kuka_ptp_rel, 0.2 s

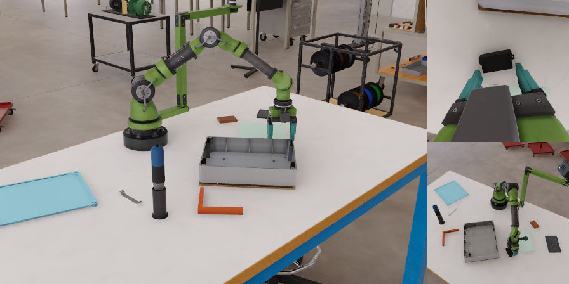R joints -53 48 -17 78 -3 65 51, 382 347 31, 0 0 -100, -58 -81 0, 76. Camera 1523 -1155 803, -65 65 -39, 71 71 0

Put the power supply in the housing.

PTP_REL {A1 0.12, A2 0.70, A3 0.20, A4 0.15, A5 0.47, A6 -1.04, A7 0.23}
